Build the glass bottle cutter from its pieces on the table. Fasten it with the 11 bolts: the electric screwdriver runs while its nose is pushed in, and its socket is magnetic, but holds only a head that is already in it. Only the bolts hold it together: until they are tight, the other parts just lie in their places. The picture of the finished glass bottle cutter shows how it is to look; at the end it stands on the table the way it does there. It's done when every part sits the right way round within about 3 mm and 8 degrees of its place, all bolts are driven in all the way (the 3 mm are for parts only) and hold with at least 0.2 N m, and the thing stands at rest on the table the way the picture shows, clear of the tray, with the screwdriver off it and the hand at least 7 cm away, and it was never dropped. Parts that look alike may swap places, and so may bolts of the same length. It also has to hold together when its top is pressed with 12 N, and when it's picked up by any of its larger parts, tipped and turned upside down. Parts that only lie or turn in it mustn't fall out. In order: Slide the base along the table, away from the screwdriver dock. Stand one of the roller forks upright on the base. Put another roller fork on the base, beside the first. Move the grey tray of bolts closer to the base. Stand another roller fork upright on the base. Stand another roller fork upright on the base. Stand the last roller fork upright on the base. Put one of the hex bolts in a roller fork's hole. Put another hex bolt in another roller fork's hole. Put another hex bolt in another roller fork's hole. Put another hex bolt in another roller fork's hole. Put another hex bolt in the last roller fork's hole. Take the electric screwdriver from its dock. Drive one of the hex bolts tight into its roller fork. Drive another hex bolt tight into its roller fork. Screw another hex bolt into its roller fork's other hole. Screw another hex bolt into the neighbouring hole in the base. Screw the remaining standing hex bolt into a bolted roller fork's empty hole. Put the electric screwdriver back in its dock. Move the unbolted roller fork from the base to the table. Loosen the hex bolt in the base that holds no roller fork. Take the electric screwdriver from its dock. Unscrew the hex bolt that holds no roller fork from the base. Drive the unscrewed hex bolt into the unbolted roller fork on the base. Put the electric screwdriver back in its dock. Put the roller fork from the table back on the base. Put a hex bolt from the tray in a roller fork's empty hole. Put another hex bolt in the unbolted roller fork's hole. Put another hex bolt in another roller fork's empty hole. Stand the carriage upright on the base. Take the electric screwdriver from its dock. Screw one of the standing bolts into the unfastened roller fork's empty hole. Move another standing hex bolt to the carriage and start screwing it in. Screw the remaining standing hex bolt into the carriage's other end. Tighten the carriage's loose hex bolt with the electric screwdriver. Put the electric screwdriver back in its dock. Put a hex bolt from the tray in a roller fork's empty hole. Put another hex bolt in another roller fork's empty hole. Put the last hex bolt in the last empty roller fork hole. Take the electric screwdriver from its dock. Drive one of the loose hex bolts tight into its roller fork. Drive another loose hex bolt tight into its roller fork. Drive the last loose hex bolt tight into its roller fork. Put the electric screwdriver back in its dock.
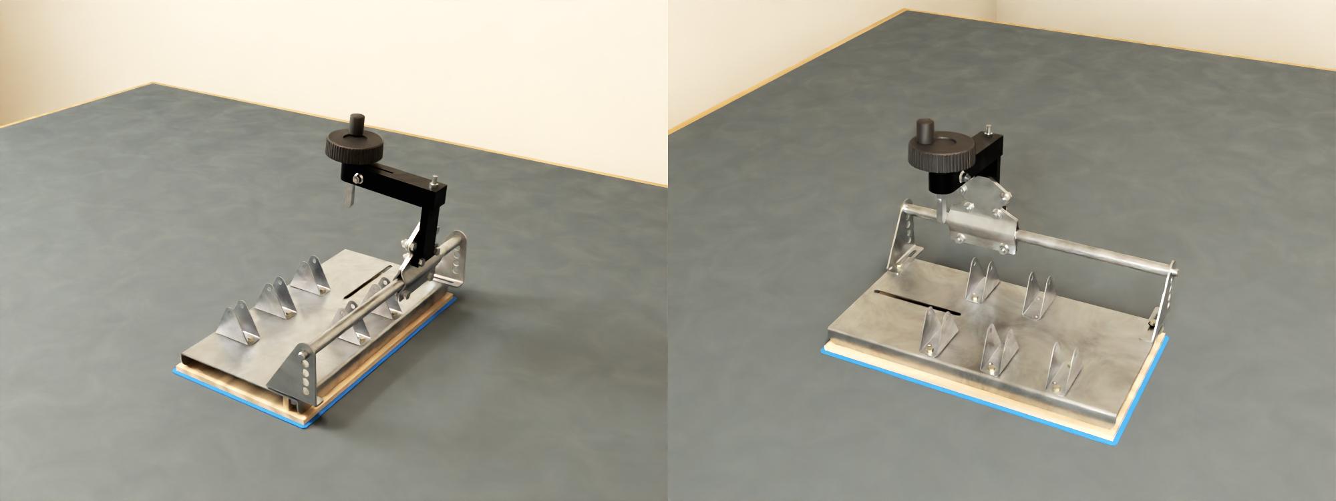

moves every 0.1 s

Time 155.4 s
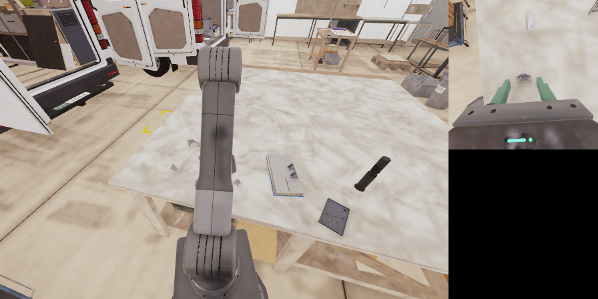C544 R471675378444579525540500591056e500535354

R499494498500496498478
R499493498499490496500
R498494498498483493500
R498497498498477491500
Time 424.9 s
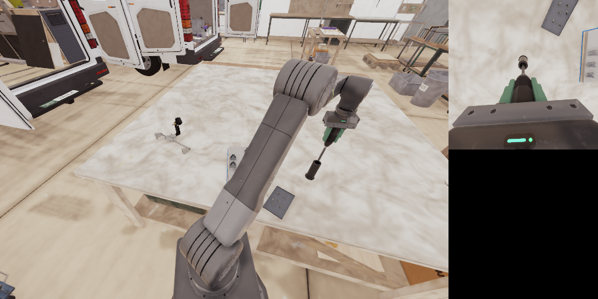C543 R614623393500600500402500519033e541540340

R499492499
hold
hold
hold
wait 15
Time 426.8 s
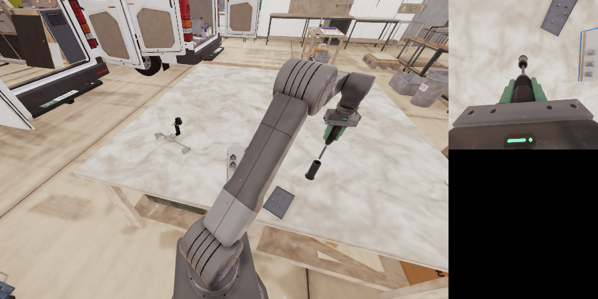C543 R614620393500600500402500519033e541539340

R498496499
R496494500500499500500
R489490501500495500500
R481486503500491500500
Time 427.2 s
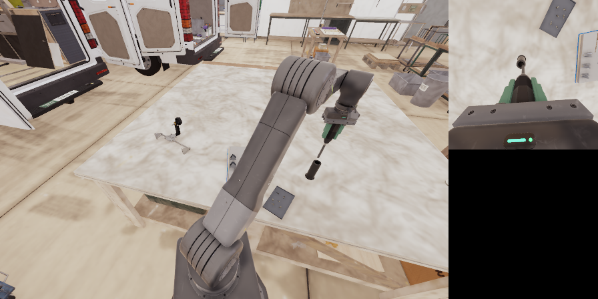C543 R611618393500600500401500514033e539538339

R470484506500488500500
R461485508500485500500
R456486510500482500500
R456486510500481500500
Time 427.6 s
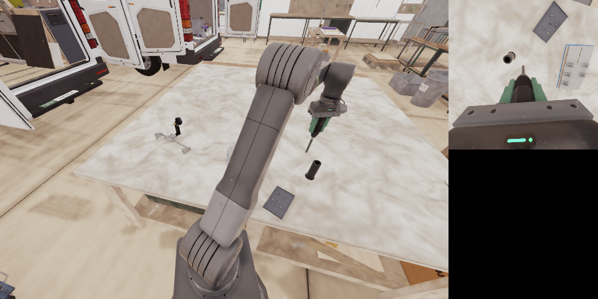C543 R595612398500600499400500490033e530532337

R457489509500481500500
R458492508500482500500
R458496510501482500500
R457499512501481501500
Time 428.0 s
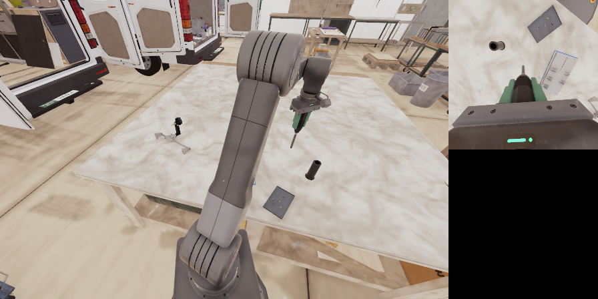C543 R577610402501600500407501464033e520527335

R456503512500481501500
R456506511500482500500
R456507510500482500500
R457507509500481500500
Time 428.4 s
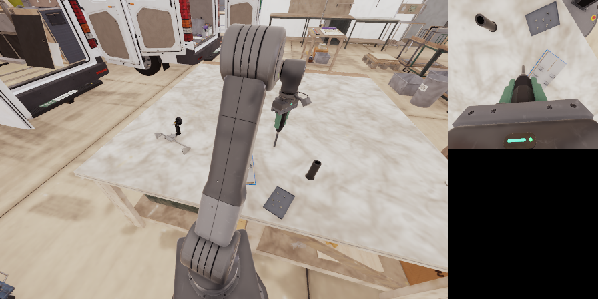C543 R559613408500600500420500439033e512524335

R457507508500481500500
R456506508500481500500
R457508508500481500500
R458512509501482501500
